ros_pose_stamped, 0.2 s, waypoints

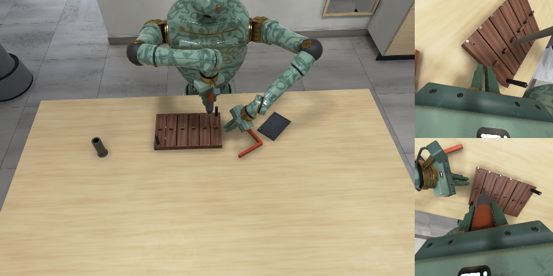R 514 -5 253, 0 0 -100, 50 -87 0, 34. L 517 75 65, -4 -62 -79, -81 -44 39, 8. Base. Camera 1361 -21 1190, -58 0 -82, 2 100 -1
right_pose: {position: {x: 0.5144, y: -0.0051, z: 0.2535}, orientation: {x: 0.966, y: 0.259, z: 0.000, w: 0.001}}
right_gripper: {position: 0.0340}
left_pose: {position: {x: 0.5169, y: 0.0751, z: 0.0653}, orientation: {x: 0.839, y: -0.435, z: 0.132, w: 0.299}}
left_gripper: {position: 0.0077}
base: {forward: 0.0000, left: 0.0000, turn_left: 0.000}

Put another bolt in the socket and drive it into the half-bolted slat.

right_pose: {position: {x: 0.4986, y: 0.0198, z: 0.2629}, orientation: {x: 0.966, y: 0.258, z: 0.002, w: -0.001}}
right_gripper: {position: 0.0000}
left_pose: {position: {x: 0.4985, y: 0.1170, z: 0.0596}, orientation: {x: 0.920, y: -0.293, z: 0.059, w: 0.252}}
left_gripper: {position: 0.0107}
base: {forward: 0.0000, left: 0.0004, turn_left: -0.001}
